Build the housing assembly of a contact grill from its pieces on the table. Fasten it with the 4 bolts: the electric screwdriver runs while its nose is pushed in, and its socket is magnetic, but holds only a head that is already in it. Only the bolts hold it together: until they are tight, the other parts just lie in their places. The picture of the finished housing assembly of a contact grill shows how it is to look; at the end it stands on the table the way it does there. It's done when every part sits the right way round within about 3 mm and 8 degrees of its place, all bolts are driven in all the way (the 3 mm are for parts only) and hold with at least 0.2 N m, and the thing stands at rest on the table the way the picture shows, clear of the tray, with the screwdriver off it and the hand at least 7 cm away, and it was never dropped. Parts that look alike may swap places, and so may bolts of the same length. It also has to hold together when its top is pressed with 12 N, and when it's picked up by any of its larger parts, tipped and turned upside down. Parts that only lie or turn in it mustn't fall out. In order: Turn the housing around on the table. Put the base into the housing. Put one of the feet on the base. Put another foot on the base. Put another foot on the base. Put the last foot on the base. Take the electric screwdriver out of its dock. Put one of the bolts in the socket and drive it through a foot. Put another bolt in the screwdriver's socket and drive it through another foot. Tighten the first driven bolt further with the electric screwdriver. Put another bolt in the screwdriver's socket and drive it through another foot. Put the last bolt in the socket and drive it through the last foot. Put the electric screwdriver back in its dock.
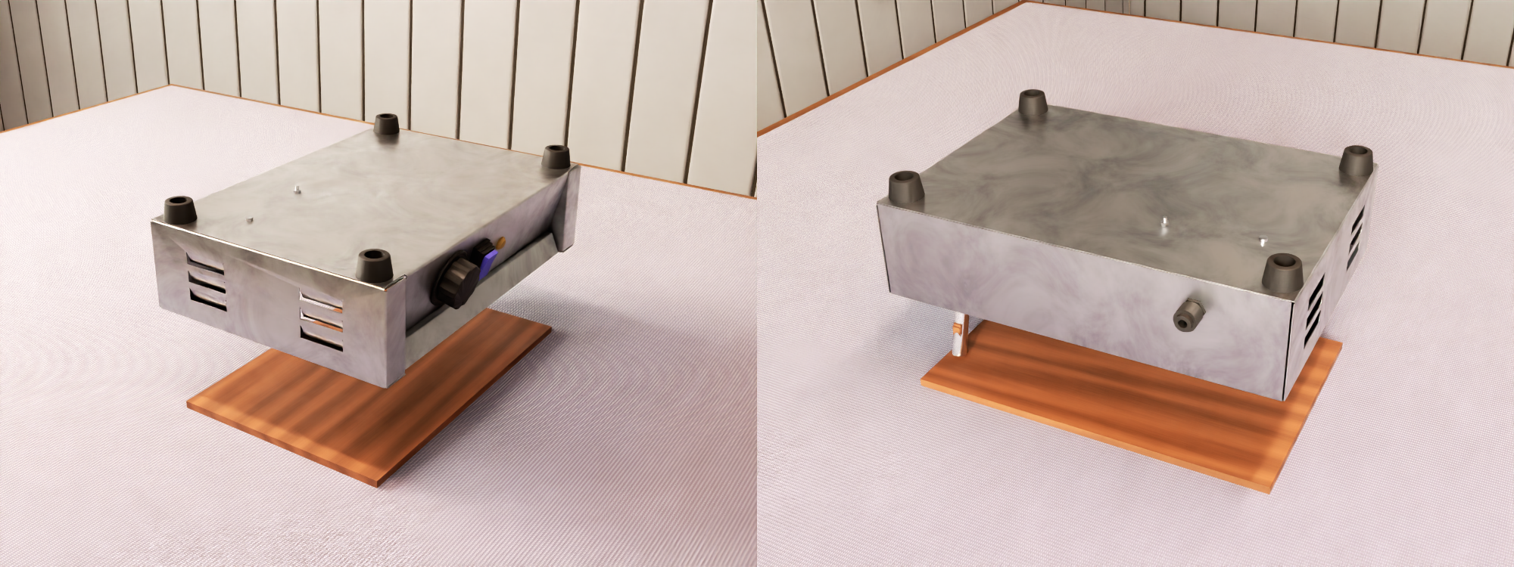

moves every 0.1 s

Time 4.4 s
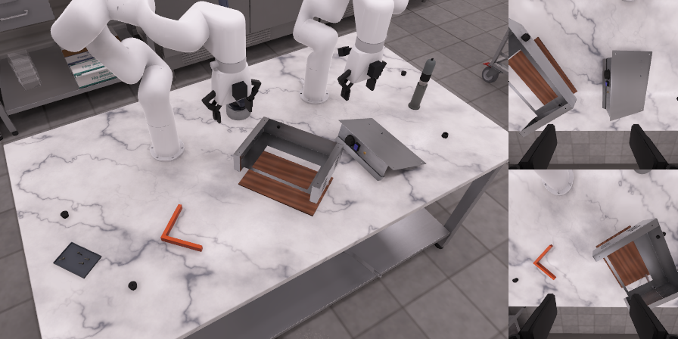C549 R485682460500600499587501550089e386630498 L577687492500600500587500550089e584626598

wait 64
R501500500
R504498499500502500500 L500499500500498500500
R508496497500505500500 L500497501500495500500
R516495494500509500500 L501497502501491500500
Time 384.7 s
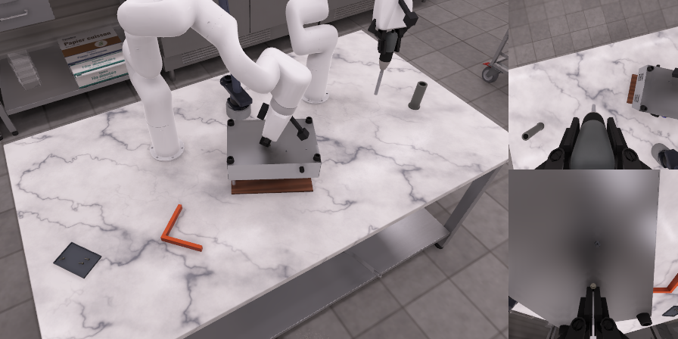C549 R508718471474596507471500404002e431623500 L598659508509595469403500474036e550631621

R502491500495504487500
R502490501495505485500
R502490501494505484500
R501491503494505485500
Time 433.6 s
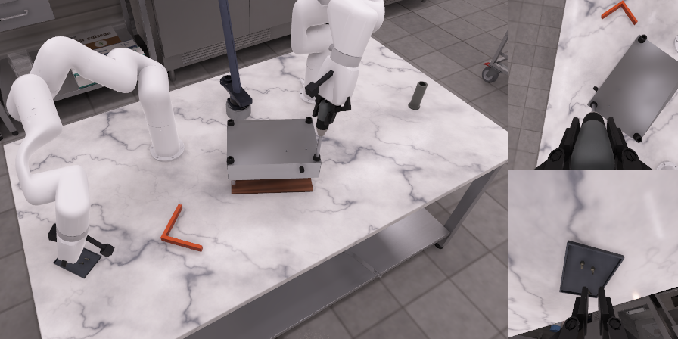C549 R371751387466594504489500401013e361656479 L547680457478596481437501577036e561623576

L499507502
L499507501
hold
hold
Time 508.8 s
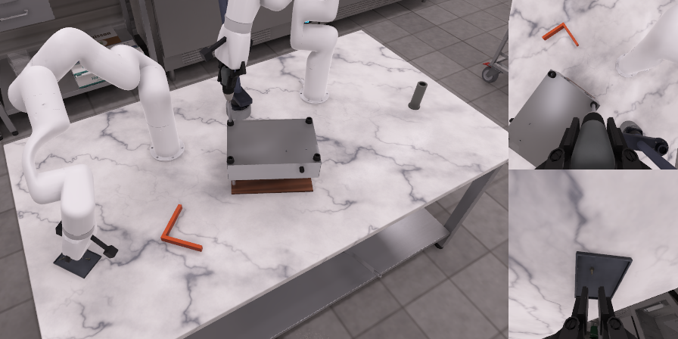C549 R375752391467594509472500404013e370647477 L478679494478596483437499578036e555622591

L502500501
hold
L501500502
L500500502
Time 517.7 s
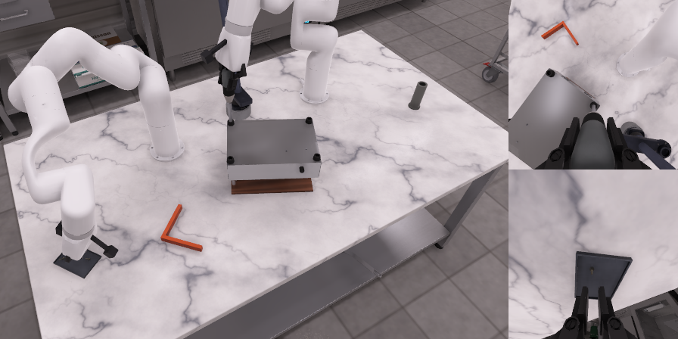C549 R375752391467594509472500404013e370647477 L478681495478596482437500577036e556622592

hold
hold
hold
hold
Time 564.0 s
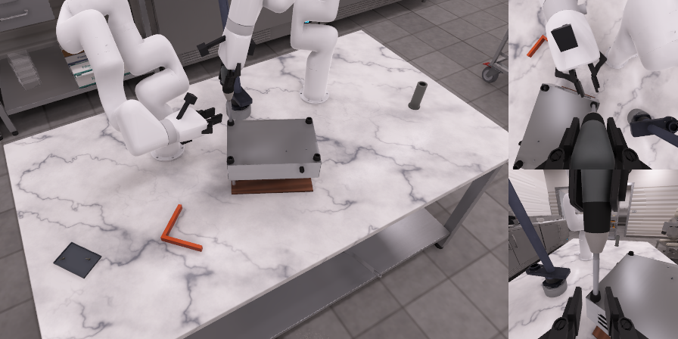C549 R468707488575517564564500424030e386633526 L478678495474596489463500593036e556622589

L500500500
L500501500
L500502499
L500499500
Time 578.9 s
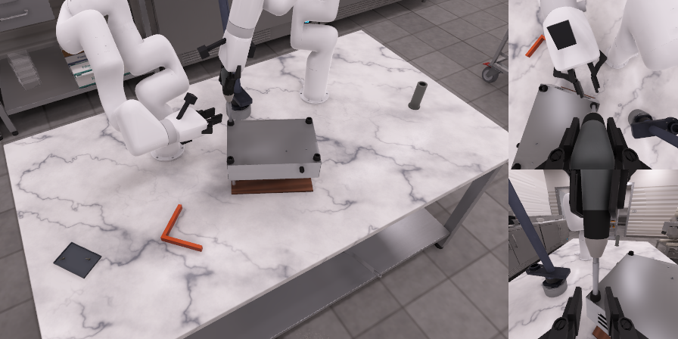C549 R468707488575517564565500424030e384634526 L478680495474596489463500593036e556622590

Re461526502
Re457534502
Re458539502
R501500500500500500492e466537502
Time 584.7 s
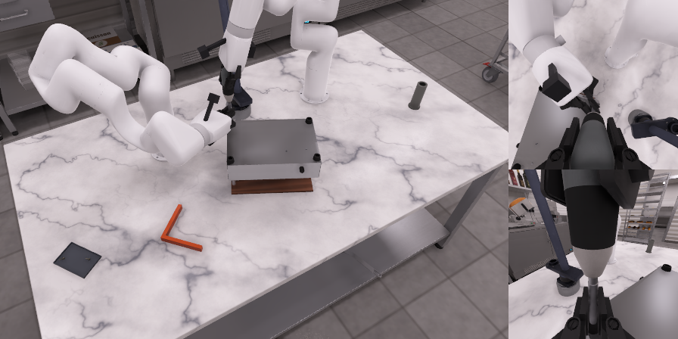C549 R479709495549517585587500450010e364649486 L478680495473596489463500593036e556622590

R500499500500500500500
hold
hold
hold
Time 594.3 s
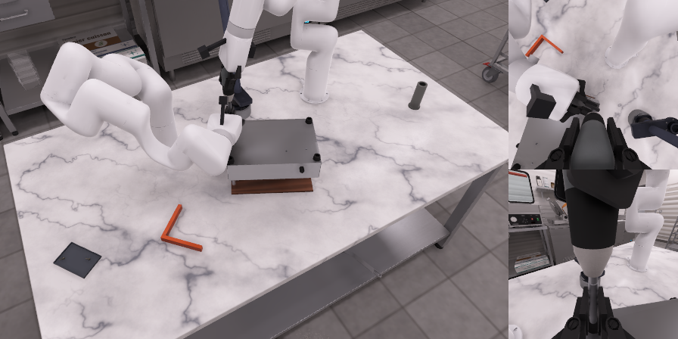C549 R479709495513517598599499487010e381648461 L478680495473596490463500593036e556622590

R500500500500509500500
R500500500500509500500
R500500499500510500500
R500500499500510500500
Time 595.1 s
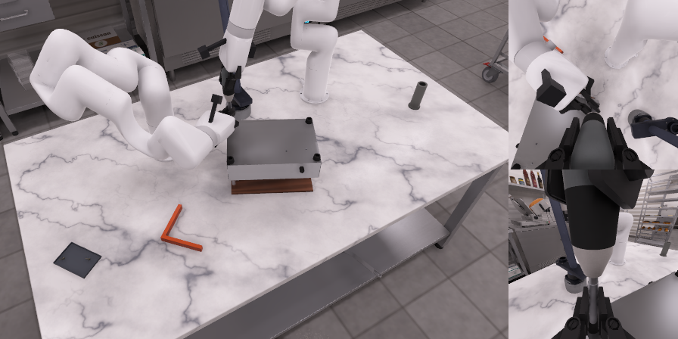C549 R479709495539518590592500460010e369648477 L478680495473596490463500593036e556622589

R500500500500509499500
R500500499500509500500
R500500500500497500500
hold
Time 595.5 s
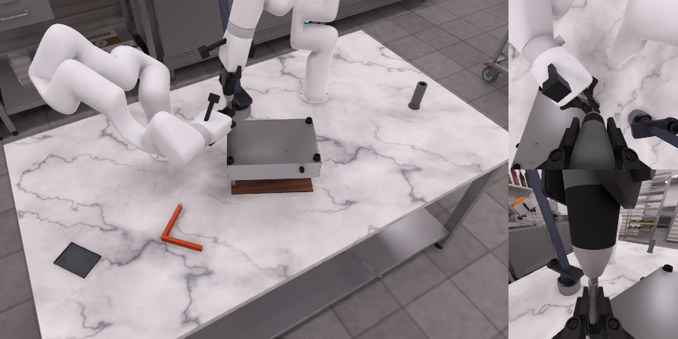C549 R479709495548518586587500451010e366649482 L478680495473596490463500593036e556622590

hold
R500500500
hold
hold
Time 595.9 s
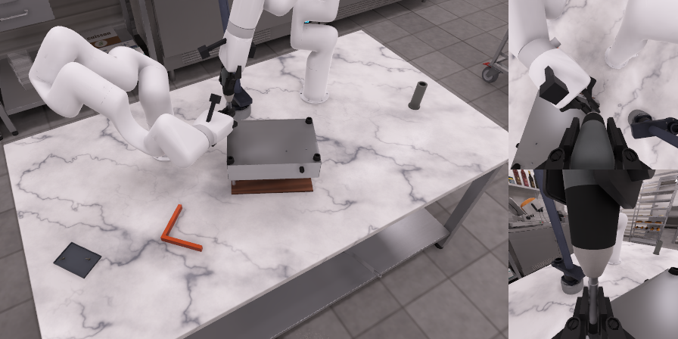C549 R479709495543518589590500457010e367648480 L478680495473596489463500593036e556622590

hold
hold
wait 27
R500500500500501500500
R500500500500503500500
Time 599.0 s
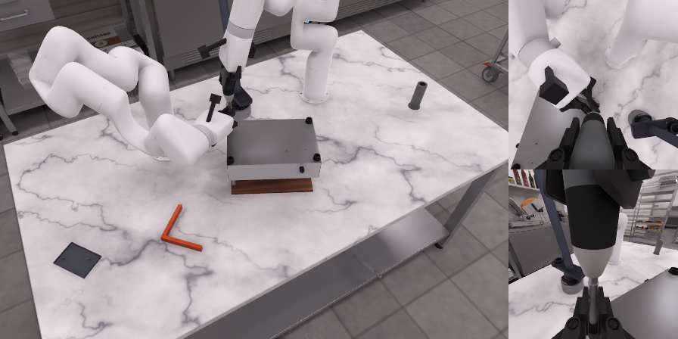C549 R479709495543518589590500456010e367648481 L478680495473596490463500593036e556622590

R500500500500505500500
R500500501500506500500
R500500501500505500500
R500500500500505500500
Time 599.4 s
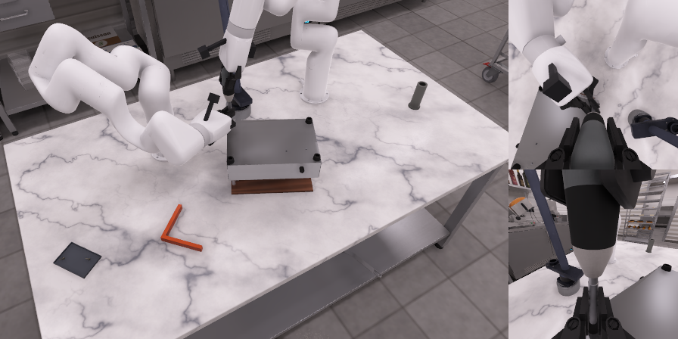C549 R479709495550518585586500450010e364649486 L478680495473596490463500593036e556622590

R500500500500505499500
R500500500500505500500
R500500500500504500500
hold
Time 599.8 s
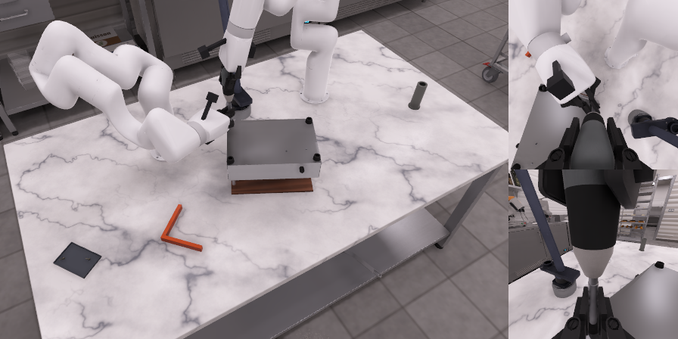C549 R479709496555518581583500444010e362650492 L478680495473596490463500593036e556622590

hold
hold
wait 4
R500500500500501500500
R500499500500503500500
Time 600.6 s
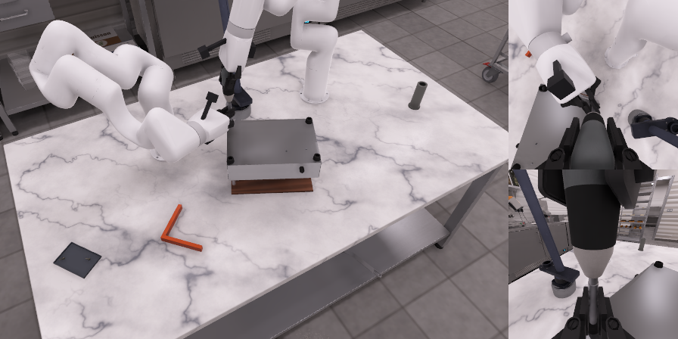C549 R479709496556518581582500443010e361650493 L478680495473596490463500593036e556622590

R500499500500505500500
R500499500500506499500
R500499500500506499500
R500499500500505499500
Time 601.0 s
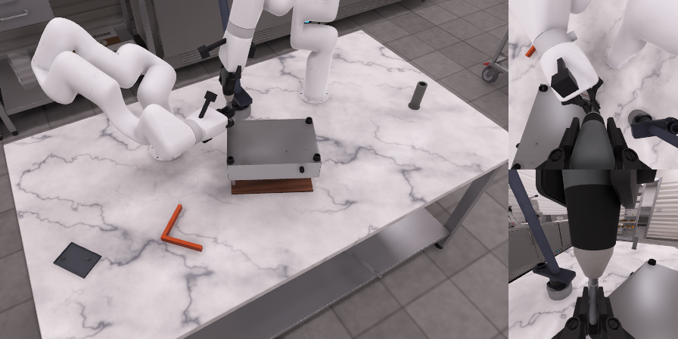C549 R479709496562518576577500437010e359652500 L478680495473596489463500593036e556622590

R500499500500505499500
R500500500500505499500
R499500500500504499500
hold
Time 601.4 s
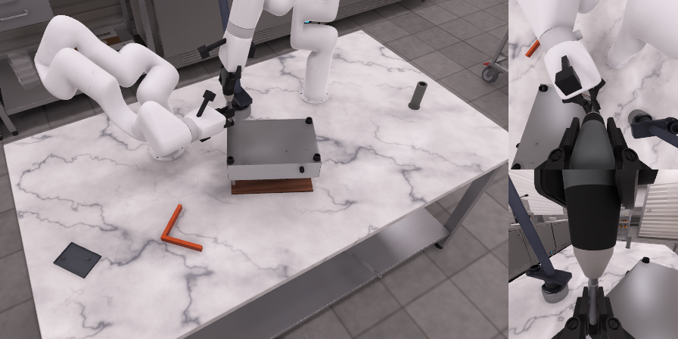C549 R479709496567518572573500432010e358654507 L478680495473596489463500593036e556622589

hold
R500500500
hold
hold
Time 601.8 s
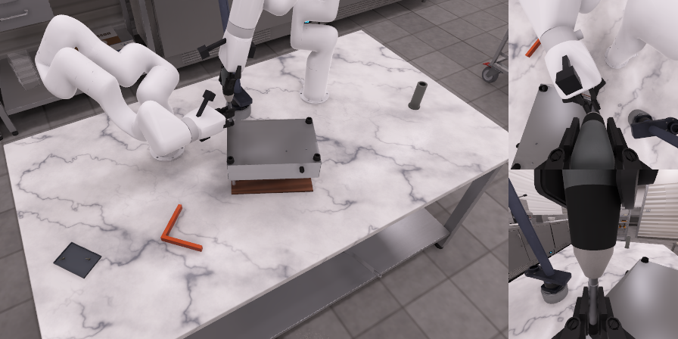C549 R479709496568518572573500431010e358654507 L478680495473596489463500593036e556622589

R500500500499501500500
R500500500499503500500
R499500500500504499500
R500500500500505499500
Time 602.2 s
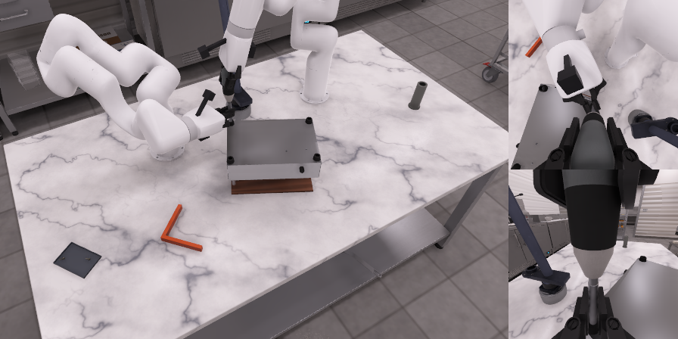C549 R479709496570518569570500429010e357655511 L478680495473596489463500593036e556622590

R500500500500505499500
R500500500499505499500
R500500500499504499500
hold
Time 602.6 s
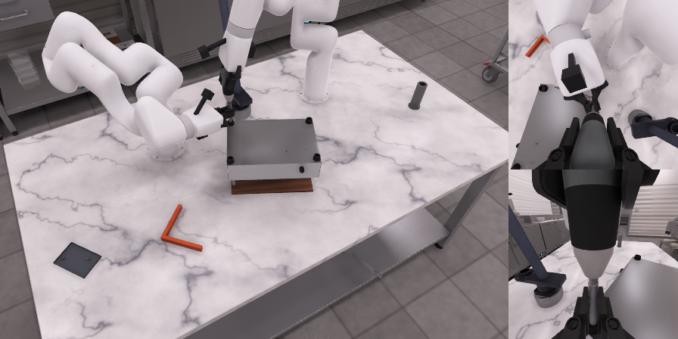C549 R479709496574518564565500424010e357657519 L478680495473596489463500593036e556622590

hold
hold
hold
hold
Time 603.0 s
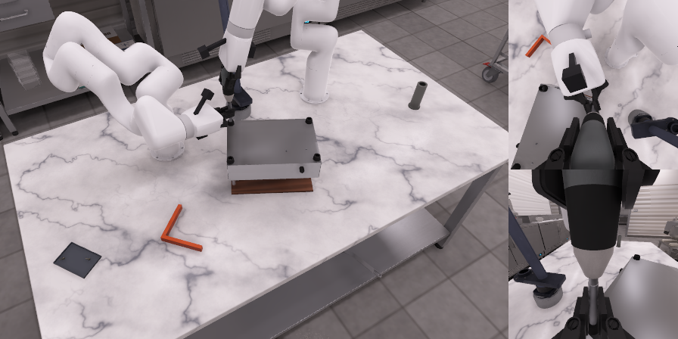C549 R479709496575518564565500424010e357657520 L478680495473596489463500593036e556622590

hold
hold
hold
hold
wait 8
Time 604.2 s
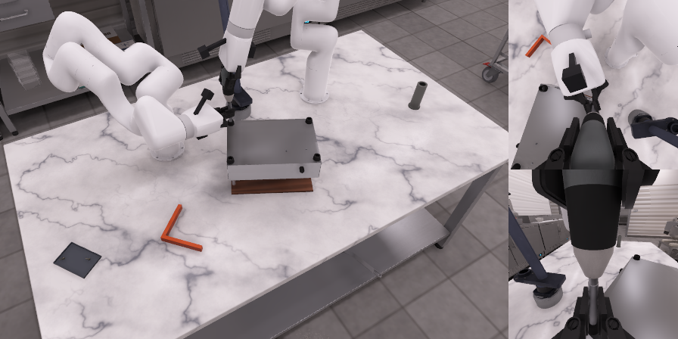C549 R479709496575518564565500424010e357657519 L478680495473596489463500593036e556622590

hold
hold
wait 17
R500500500499501500514
R500500500499501500509
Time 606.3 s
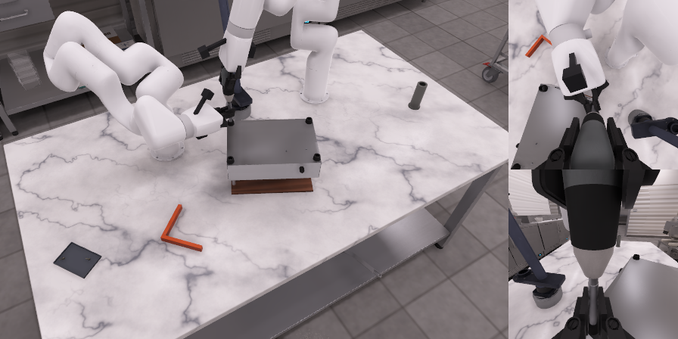C549 R479709496575518564565500424010e357657520 L478680495473596489463500593036e556622590

hold
hold
R500499500500498499500
R500499500500493499500
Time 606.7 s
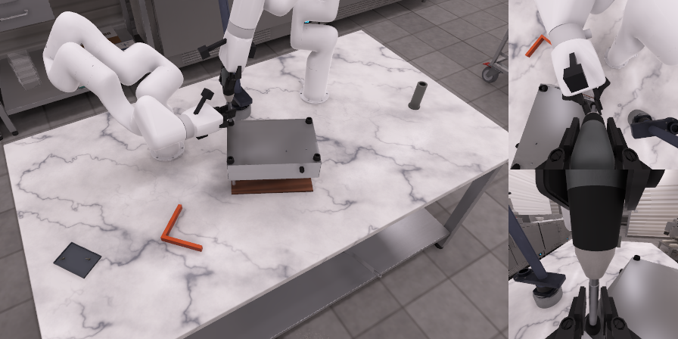C549 R479709496575518564565500424019e357657519 L478680495473596490463500593036e556622589

R500500499500488500500
R500500499499486500500
R500500499499486500500
R501500500500485500500
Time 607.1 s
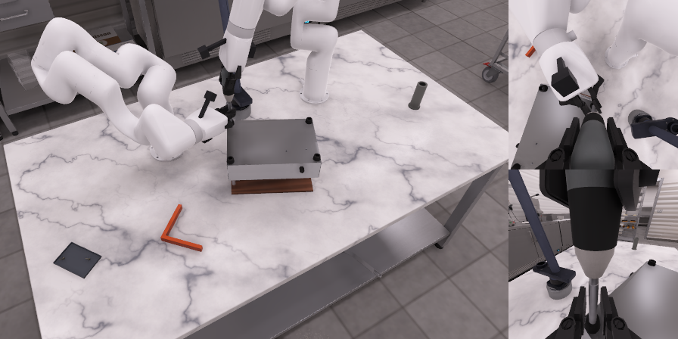C549 R479709495561518577578499438019e359652499 L478680495473596489463500593036e556622590

R501500500501485500500
R501500500500486500500
R501499500500486500500
R500500500500485500500
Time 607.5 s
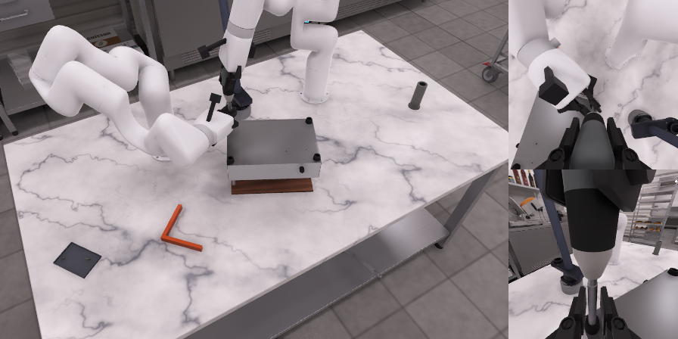C549 R479709495541518590591499459019e367648481 L478680495473596489463500593036e556622590

R500500500500485500500
R500500500500486500500
R500500501500487500500
R500500500500492500500
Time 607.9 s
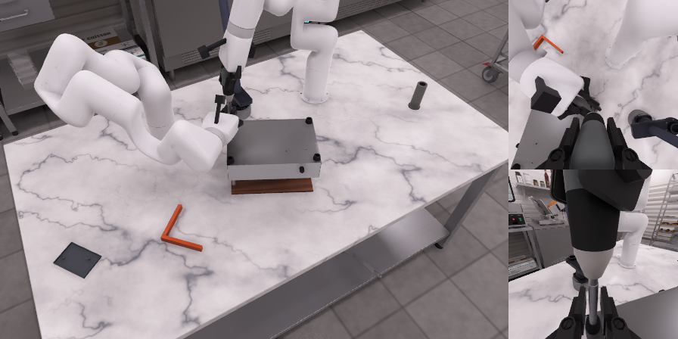C549 R479709496522518596597499478019e376647468 L478680495473596490463500593036e556622590

hold
hold
hold
hold
hold
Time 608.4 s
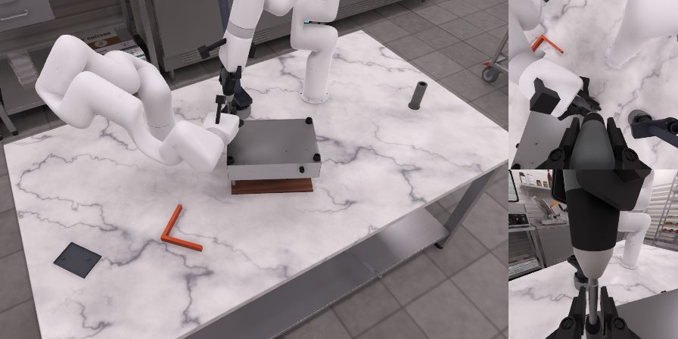C549 R479709495522518596598499478019e377647467 L478680495473596490463500593036e556622590

hold
R500500500500500500481
hold
hold
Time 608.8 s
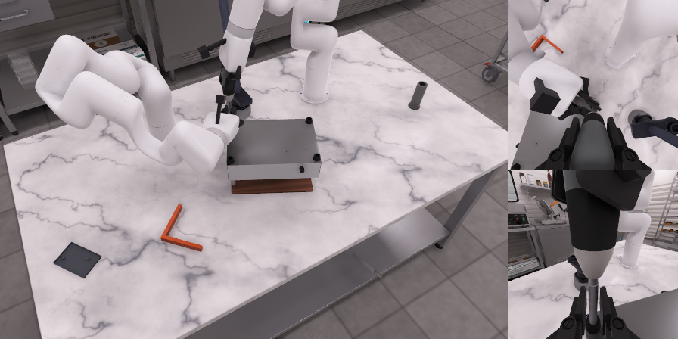C549 R479709495522518596598499478014e377647467 L478680495473596490463500593036e556622590

hold
hold
hold
hold
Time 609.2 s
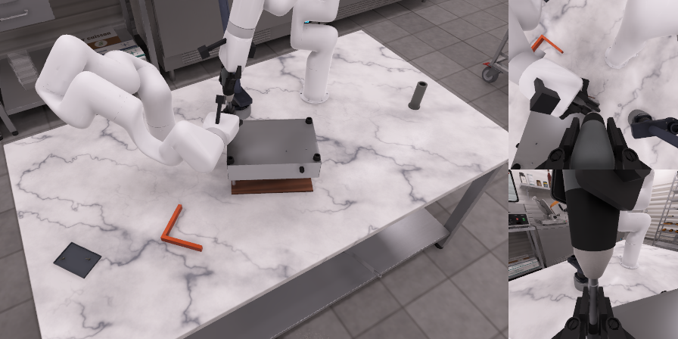C549 R479709495521518596598499478010e378647467 L478680495473596490463500593036e556622590

hold
hold
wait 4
R500500500500501500500
R500500500500503500500
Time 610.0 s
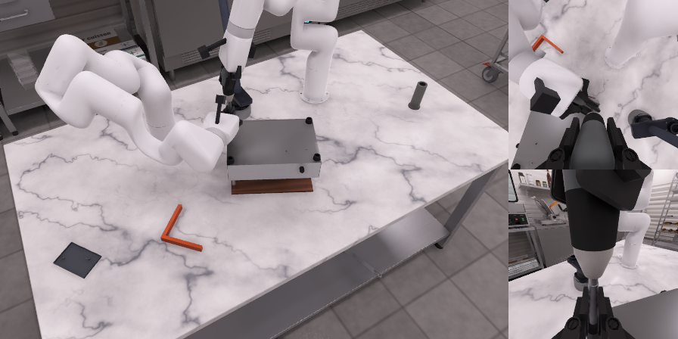C549 R479709495523518596597499477010e377647467 L478680495473596490463500593036e556622590

R500500500500505500500
R500500500500506500500
R500500500500506500500
R500500500500506500500
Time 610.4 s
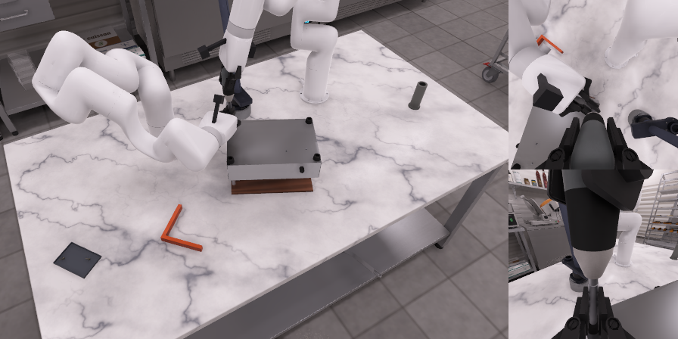C549 R479709495530518594595500469010e374647471 L478680495473596490463500593036e556622590

R500500500500506500500
R500500499500506499500
R500500499500504499500
hold
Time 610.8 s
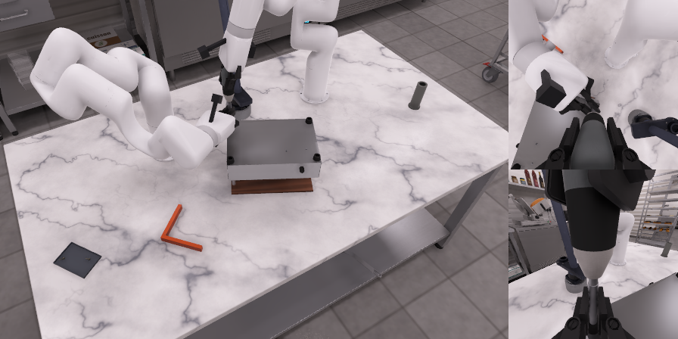C549 R479709495537518591593500463010e370647476 L478680495473596490463500593036e556622589

R501500499500501500500
hold
hold
hold
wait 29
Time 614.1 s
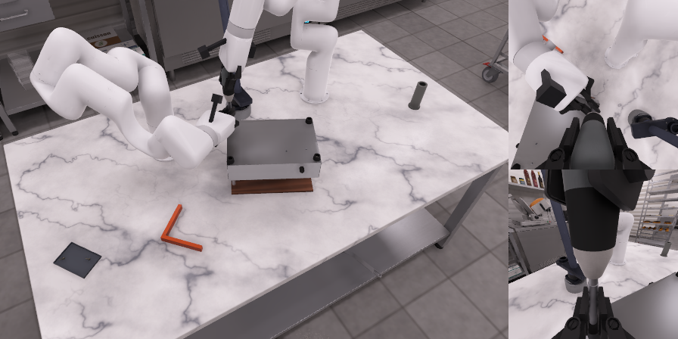C549 R479709495537518591593500463010e370647476 L478680495473596490463500593036e556622590

R500500499500498499500
R500500499500494499500
R500500499500490500500
R500499499500489500500
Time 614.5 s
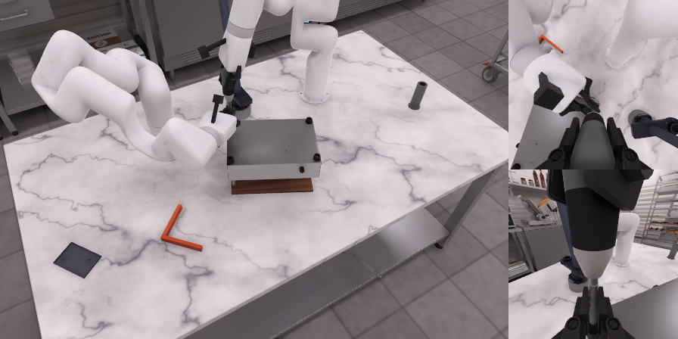C549 R479709495529518594595500470010e374647471 L478680495473596489463500593036e556622589

R500500499500488500500
R500500500500488500500
R500500500500489500500
R500500501499489500500
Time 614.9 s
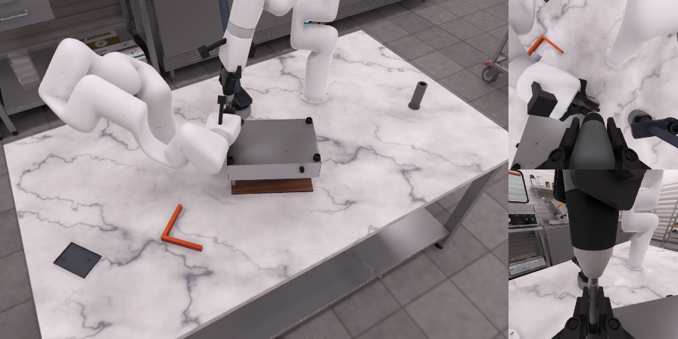C549 R479709495513517598599499487010e382647462 L478680495473596490463500593036e556622590

R500500501499488500500
R500500501500488500500
R500501500500489500500
R500501500500489500500
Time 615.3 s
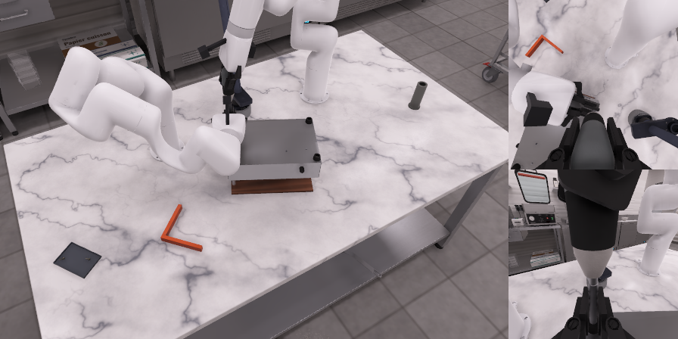C549 R479709495496518598600499504010e390649454 L478680495473596489463500593036e556622590

R500500500500489500500
R500500500500489500500
R500500500500491500500
hold
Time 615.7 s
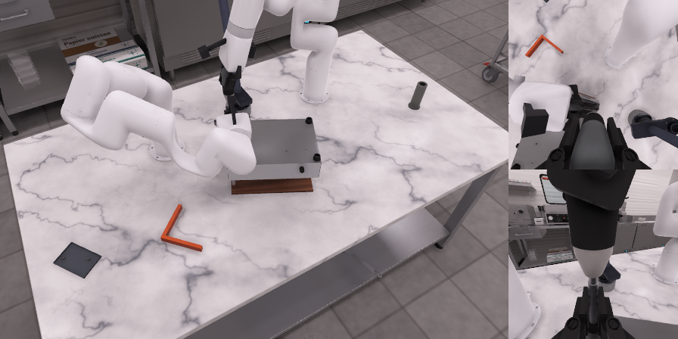C549 R480709495481518597598499519010e397651449 L478680495473596489463500593036e556622590

hold
hold
hold
hold
